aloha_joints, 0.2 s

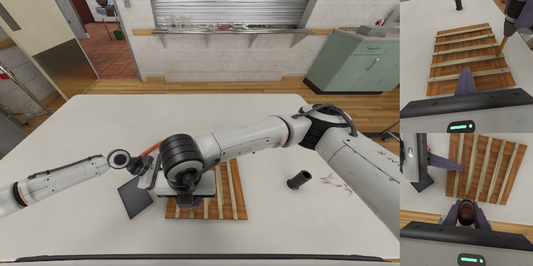R joints 78 6 -90 118 -101 95 -69, 266 30 147, 1 0 -100, 0 -100 0, 37. L joints 39 53 -71 104 96 -45 -61, 378 80 33, 0 -72 -70, -100 1 -1, 0. Torso joints 386. Base. Head 0 48. Camera 148 0 593, 67 0 -74, 0 -100 0
[0.687, 0.921, -1.235, 1.820, 1.672, -0.788, -1.072, 0.00, 1.361, 0.110, -1.568, 2.053, -1.771, 1.655, -1.206, 0.29, 0.386, 0.000, 0.000, 0.000, -0.001, 0.838]

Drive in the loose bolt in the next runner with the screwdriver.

[0.687, 0.916, -1.243, 1.811, 1.661, -0.793, -1.065, 0.00, 1.353, 0.116, -1.575, 2.051, -1.778, 1.645, -1.212, 0.00, 0.385, 0.000, 0.000, 0.000, -0.002, 0.838]
